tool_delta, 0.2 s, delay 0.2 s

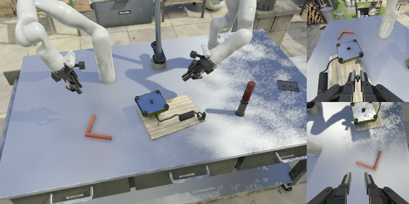R -342 823 838, 34 94 7, 20 1 -98, 31. L 167 852 944, -74 67 -8, -7 5 100, 11. Camera 1064, 0 74 67, 100 0 0

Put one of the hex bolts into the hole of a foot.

R500500500500500500500 L555478580493518506495
